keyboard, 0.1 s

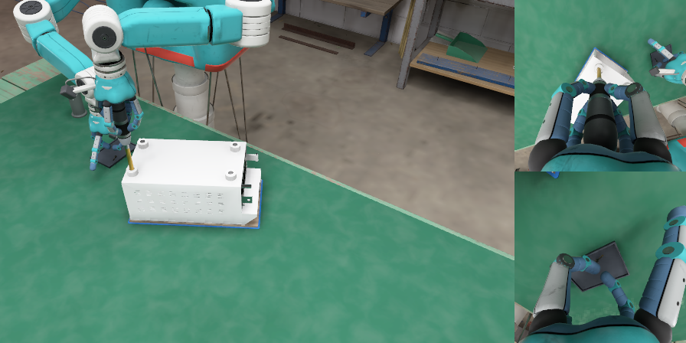R -401 807 1016, 0 100 0, -96 0 27, 6, tips 0 -9 111, 96 0 108, 0 10 111, -95 0 109. L -286 581 813, -3 100 0, -97 -3 25, 22, tips 0 17 122, 18 0 122, 0 -18 122, -17 0 122. Base. Camera 848, 0 66 75, 100 0 0

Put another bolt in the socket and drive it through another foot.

L> x15
